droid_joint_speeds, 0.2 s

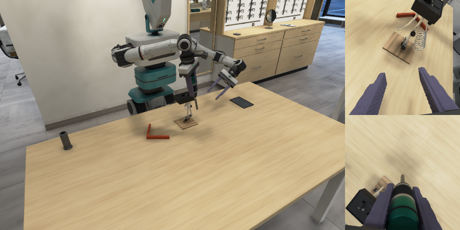R joints 103 20 -85 67 -74 94 23, 549 -65 291, 1 21 -98, 45 -87 -19, 34. L joints 26 59 -25 97 -65 84 -34, 409 211 137, -7 -81 -59, -78 -32 53, 61. Torso joints 336. Base. Camera 1342 -708 784, -71 46 -53, 56 83 -3

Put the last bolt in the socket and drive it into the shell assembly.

[-0.11, 0.05, 0.01, -0.07, -0.04, -0.10, -0.31, 0.81, 0.15, 0.42, -0.22, -0.12, -0.29, 0.19, 0.99, 0.60, 0.000, 0.000, 0.000, 0.00]
